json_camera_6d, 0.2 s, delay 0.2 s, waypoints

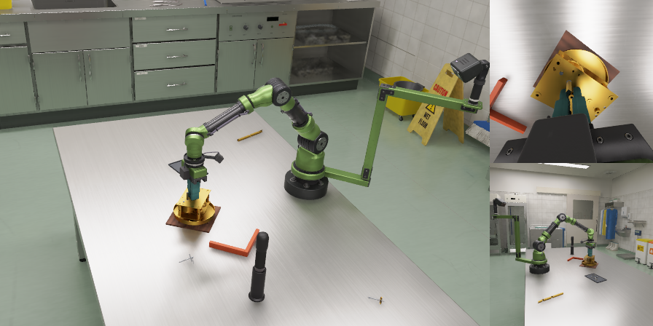R -175 109 1767, -7 87 49, -54 -45 71, 9. Camera 1079, 7 -87 -50
{"arm": {"position": [-0.175, 0.109, 1.767], "rotation": [-0.841, 0.218, -0.495, -0.537, -0.448, 0.715], "gripper": 0.009}}

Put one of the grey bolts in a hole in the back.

{"arm": {"position": [-0.175, 0.108, 1.766], "rotation": [-0.838, 0.220, -0.499, -0.542, -0.445, 0.713], "gripper": 0.020}}
